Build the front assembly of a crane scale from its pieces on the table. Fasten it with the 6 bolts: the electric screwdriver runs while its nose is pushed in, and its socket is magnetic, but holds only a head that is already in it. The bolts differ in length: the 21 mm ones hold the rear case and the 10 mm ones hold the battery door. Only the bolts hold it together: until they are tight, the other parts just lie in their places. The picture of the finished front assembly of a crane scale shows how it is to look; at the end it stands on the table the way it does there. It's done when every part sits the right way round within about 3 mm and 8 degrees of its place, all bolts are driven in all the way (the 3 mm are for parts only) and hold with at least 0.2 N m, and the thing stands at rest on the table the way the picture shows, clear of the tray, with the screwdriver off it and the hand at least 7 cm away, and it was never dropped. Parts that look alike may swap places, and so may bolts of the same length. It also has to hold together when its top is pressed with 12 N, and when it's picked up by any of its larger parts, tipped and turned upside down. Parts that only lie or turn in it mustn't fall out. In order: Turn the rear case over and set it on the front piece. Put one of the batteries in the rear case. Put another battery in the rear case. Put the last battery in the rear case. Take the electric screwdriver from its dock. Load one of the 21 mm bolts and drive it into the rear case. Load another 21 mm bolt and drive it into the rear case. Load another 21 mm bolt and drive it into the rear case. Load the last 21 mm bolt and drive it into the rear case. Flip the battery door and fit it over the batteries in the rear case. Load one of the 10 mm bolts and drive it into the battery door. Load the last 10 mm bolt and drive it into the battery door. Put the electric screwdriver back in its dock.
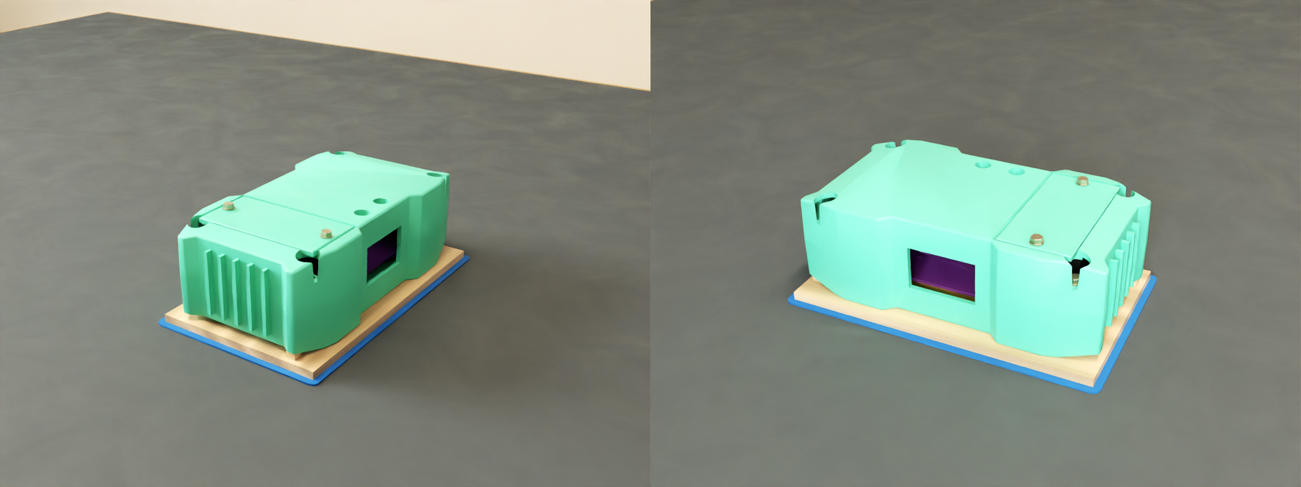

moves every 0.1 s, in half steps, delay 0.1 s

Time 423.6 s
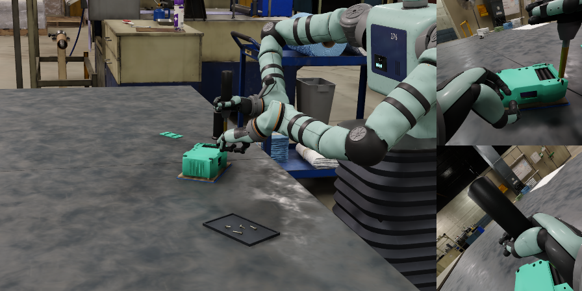C516 R502598682449499414414502551000t514544600i520545606m504532602e547556765 L512627665489581557599510505005t515474590i515448591m505463562e584596581

hold
hold
hold
hold
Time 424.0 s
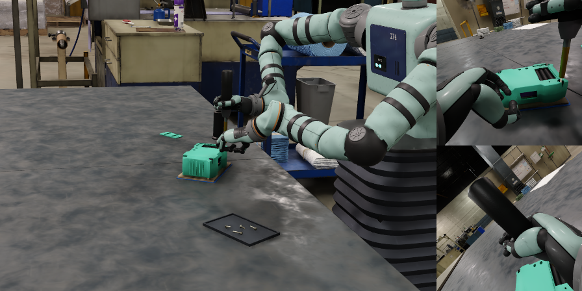C516 R502597683449498414414503551000t514544600i520544606m504532602e547556765 L512627665489581557599510505005t515474590i515448591m505463562e584596581

hold
R501500497
R503504497
R503502497e493502492
